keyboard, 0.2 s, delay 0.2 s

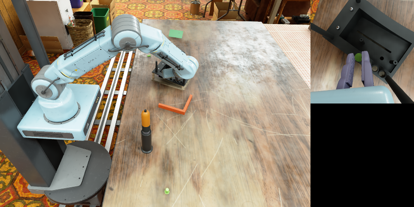R 95 673 934, -24 67 70, 95 1 31, 15. Base. Camera 1508, 0 69 72, 100 0 0

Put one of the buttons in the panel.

> f5 x5
